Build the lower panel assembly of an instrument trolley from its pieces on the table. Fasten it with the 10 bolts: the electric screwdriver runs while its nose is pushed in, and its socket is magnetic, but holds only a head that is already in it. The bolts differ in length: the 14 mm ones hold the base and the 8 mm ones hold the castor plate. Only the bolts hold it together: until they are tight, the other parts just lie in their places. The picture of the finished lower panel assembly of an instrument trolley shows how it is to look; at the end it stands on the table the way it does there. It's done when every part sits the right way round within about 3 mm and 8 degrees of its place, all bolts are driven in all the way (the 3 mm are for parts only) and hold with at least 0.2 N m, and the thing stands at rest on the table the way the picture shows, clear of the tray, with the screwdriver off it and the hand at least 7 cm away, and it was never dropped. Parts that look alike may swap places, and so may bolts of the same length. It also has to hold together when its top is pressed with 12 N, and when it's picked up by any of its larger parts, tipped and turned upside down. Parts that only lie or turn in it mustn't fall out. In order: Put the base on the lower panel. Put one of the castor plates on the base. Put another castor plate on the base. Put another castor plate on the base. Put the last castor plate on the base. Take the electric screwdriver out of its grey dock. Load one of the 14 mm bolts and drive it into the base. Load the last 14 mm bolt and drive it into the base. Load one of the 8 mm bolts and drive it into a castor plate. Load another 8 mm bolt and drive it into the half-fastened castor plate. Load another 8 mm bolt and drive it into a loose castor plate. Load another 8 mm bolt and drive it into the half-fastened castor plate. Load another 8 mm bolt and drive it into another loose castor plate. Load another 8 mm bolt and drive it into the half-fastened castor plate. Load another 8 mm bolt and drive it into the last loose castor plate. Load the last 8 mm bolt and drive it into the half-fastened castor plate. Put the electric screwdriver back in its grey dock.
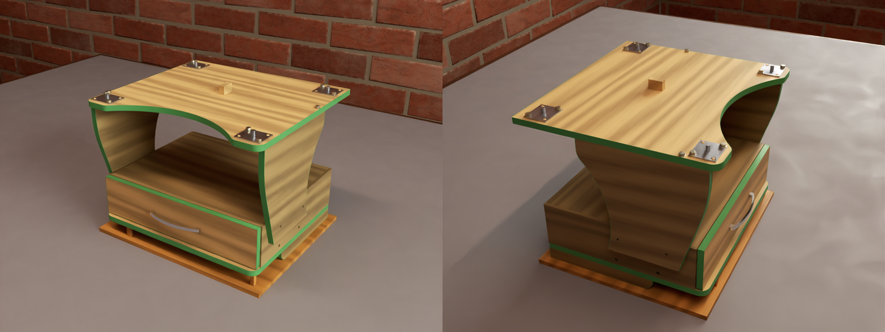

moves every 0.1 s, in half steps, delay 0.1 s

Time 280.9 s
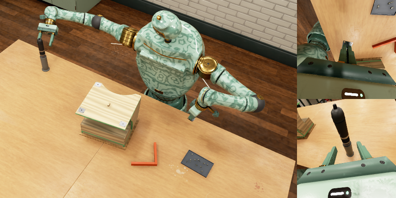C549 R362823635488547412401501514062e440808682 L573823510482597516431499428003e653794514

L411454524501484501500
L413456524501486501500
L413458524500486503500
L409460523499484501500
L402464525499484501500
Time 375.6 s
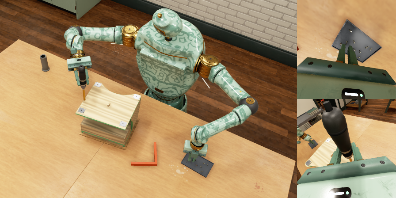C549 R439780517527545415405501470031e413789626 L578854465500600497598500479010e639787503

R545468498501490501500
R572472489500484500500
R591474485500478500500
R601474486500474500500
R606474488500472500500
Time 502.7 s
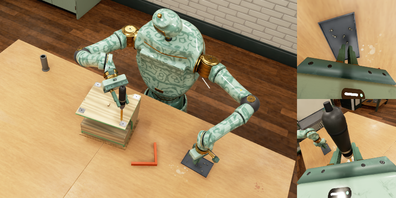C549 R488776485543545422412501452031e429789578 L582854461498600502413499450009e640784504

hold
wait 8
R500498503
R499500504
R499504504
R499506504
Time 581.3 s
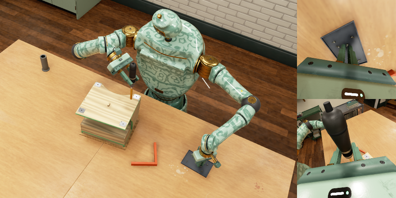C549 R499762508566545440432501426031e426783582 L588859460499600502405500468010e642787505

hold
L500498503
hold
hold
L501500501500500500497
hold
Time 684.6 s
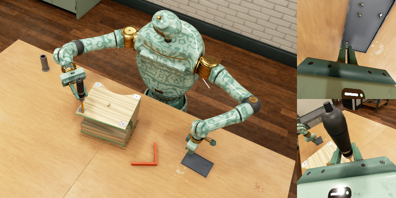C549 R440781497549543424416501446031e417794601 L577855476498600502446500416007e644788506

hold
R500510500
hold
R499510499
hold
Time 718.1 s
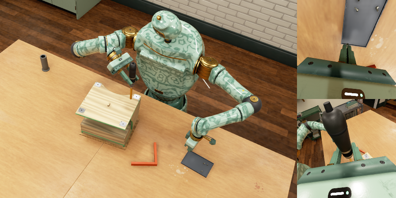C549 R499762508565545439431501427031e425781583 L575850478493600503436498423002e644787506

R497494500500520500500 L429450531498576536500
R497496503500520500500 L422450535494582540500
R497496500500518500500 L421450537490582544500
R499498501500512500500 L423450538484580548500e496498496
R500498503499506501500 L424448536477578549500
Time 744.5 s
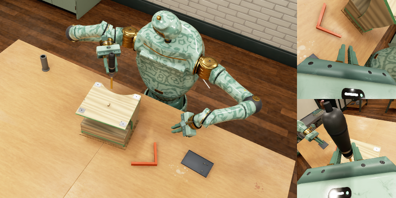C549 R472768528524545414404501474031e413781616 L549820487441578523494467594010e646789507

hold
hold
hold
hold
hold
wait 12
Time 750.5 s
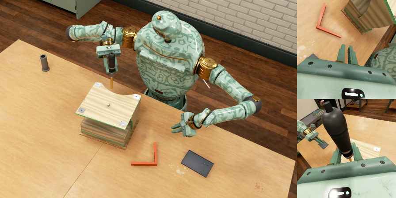C549 R472768528524545414404501474031e413781616 L549820487441578523494467594010e646789507

R495498506 L507502498501498499500
R487500515 L519508493502494491496
R468502530500498500500 L543522485503488481500
R450504546 L564536477503482470500
R435508557500498500500 L582544469502476464500
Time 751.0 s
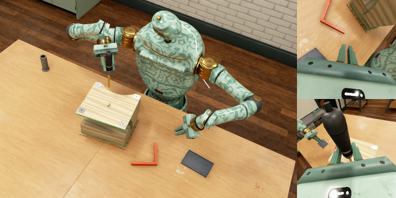C549 R467769532524545414404501473031e413782621 L556824485447582521484467593008e647789508

R431510559500496500500 L591546461501474460500
R438510557 L595548454499472459500
R449510551500498500500 L594550450499470459500
R469512534 L597550450497468459500
R485516516 L597548450494468459500
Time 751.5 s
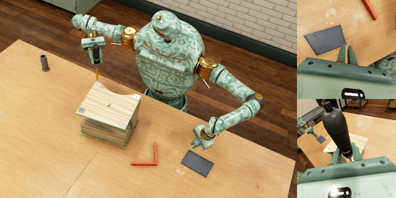C549 R452772546526545415404500471031e416785649 L579836473474596511452477584008e650788511

R495520506 L593546454492470464500
R500518503 L582542460491474468500
R502510504 L560540473493482475500
R500504503 L536538484495488485500
L515536495497494492500
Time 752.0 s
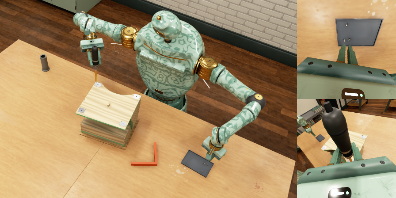C549 R451776548526545415404500471031e419785656 L598848463499600503430497572008e651790512

L506530500
L501520501
L501508501
L501502501
R501498501
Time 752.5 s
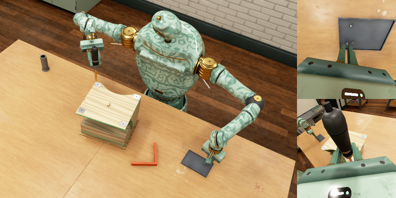C549 R451777548526545415404501471031e419785656 L599854463502600502429500570008e651791511

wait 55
R502502504
hold
R502502504
hold
R501502501
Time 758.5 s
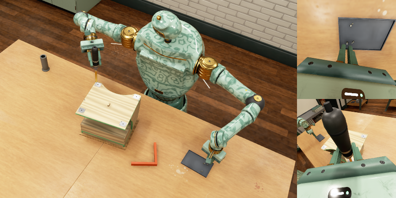C549 R451777548526545415404501471031e419785657 L599854463502600502429500571008e651791512

R501502501
R500502503
R500500503
R500500503
R501502501
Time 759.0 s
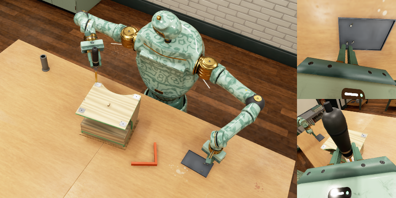C549 R451778548526545415404501471031e420785657 L599854463502600502429500571008e651791512

R501502501
R501498501
hold
hold
hold
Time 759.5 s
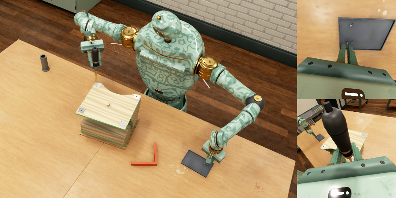C549 R451779548526545415404500471031e420785658 L600854463502600502429500570008e651791512

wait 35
R500500500
hold
R500498500
R499498501
hold
R500500500
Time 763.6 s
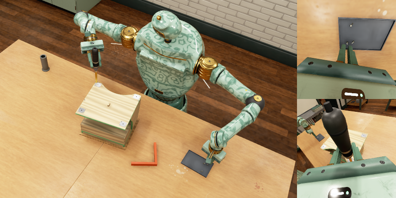C549 R451779548526545415404501471031e420785657 L600854463502600502429500571008e651791512

R500500500
hold
R500498503
hold
R502500504
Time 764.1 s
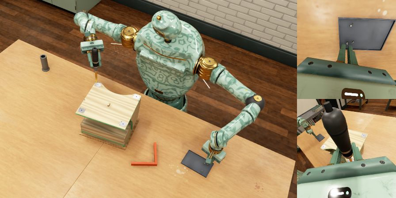C549 R451779548526545415404501471031e420785658 L600854463502600502429500571008e651791512

hold
hold
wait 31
R501502501
R501504501
R500506500
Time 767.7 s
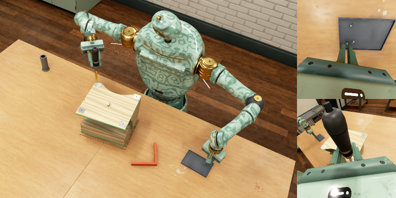C549 R451779548526545414404500471031e420784658 L600854463502600502429500571008e651791512

hold
R499504501
hold
R501506501
hold
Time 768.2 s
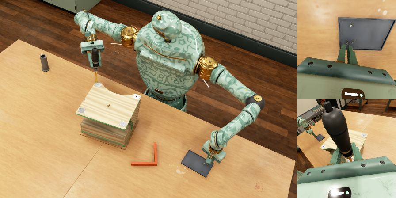C549 R451779548526545414404501471031e420784659 L600854463502600502429500571008e651791512

hold
R500506500
hold
hold
hold
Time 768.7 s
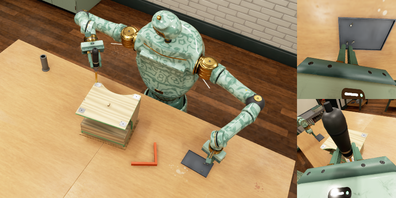C549 R451780548526545414404500471031e420784659 L600854463502600502429500571008e651791512

R500506500
hold
hold
hold
R501506501
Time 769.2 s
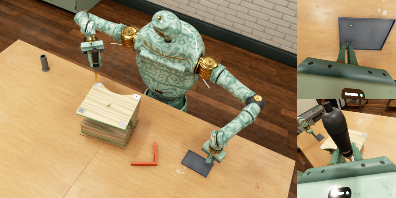C549 R451780548526545415404500471031e420784659 L600854463502600502429500571008e651791512

hold
hold
R500506500
hold
hold
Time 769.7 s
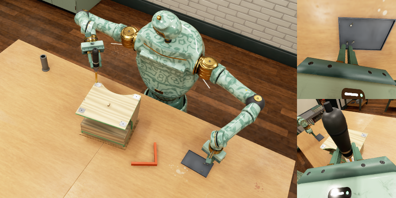C549 R451780548526545414404500471031e420784659 L600854463502600502429500571008e651791512

R500506500
hold
hold
R499506501
hold
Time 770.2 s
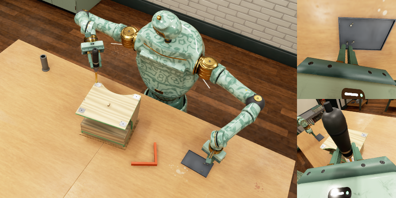C549 R451780548526545414404500471031e420784659 L600854463502600502429500571008e651791512

R500508500
hold
R500506500
hold
hold
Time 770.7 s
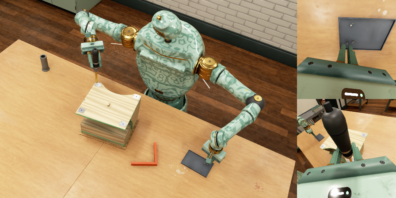C549 R451781548526545414404500471031e421784659 L600854463502600502429500570008e651791512

hold
R500508500
hold
R499506501
hold
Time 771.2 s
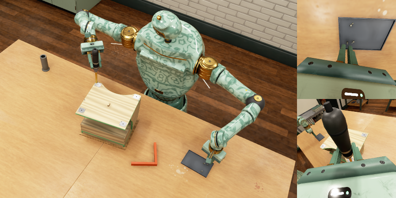C549 R451781548527545414404500471031e421784659 L600854463502600502429500571008e651791512

hold
R500508500
hold
hold
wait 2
Re514460518
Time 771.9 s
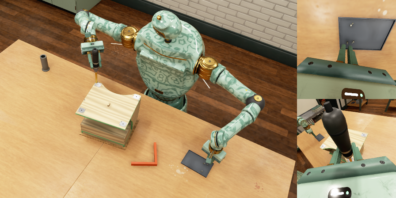C549 R451781548526544414404500471031e421784660 L600854463501600502429500571008e651791512

Le500500500
hold
hold
hold
hold
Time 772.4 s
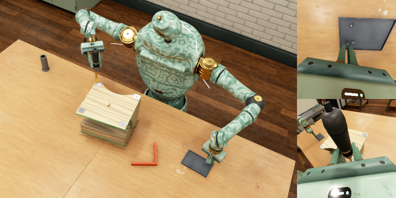C549 R451781548527545415405500470031e421782661 L600854463501600502429500570008e651791512

hold
hold
hold
hold
R501504501
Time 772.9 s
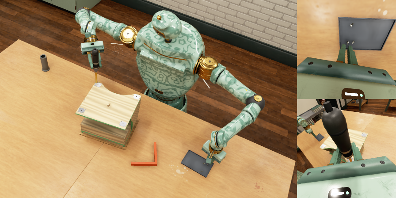C549 R451781548526544414404500471031e422781661 L600854463502600502429500570008e651791512

R501500501
R503490500
R503478500
R514472491501496499500
R527468479499490499500
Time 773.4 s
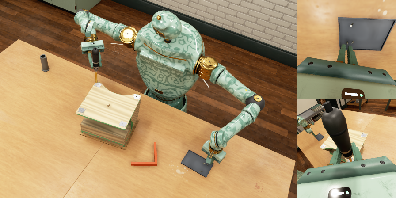C549 R451779548526546415404500471031e420784658 L599854463502600502429500570008e651791512

R545472459500484500500
R564472444500480500500
R578472438500476500500
R582476436500474500500
R582476434499474501500
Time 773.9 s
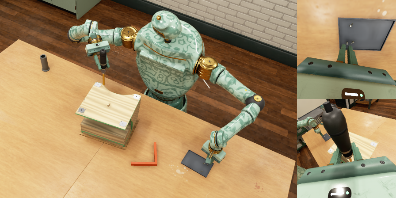C549 R464772537539546420410501457031e413794625 L599854463502600502429500571008e651791512

R581476431497474500500
R583474432499474499500
R582472436497474497500
R579472439497476497500
R574474442497478497500
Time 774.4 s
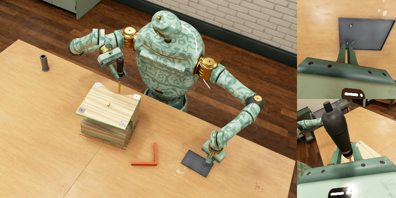C549 R486766519557547432423501436031e419789594 L600854463502600502429500571008e651791512

R557480455497482497500
R533486476497490497500
R512492489
hold
hold
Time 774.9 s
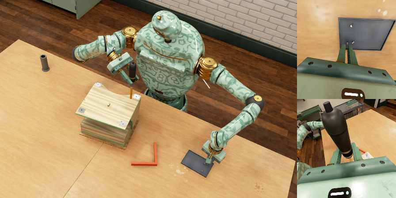C549 R499762509566545440432501427031e427786580 L600854463502600502429500571008e651791512

hold
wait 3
R500498503500498500500
hold
hold
hold
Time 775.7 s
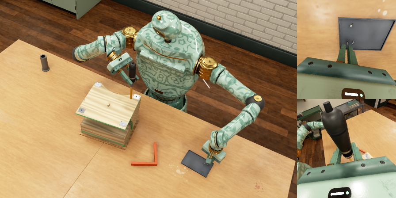C549 R499762509566545440433501426031e427786580 L600854463502600502429500570008e651791512

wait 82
L501500501
L503502503
L502506504
L500508503
L499508501
L499510501
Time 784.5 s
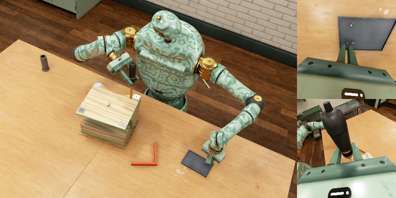C549 R499762509566545440433501426031e427786580 L600855463502600502429500571008e651792512

L500510500
L501510501
L501508501
L501506501
hold
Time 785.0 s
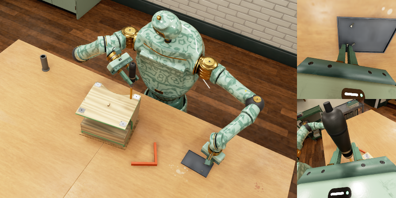C549 R499762509566545440433501426031e427786580 L600858463502600502429500570008e651792511

L499502501
L499502501
L501498501
L501498501
hold
hold
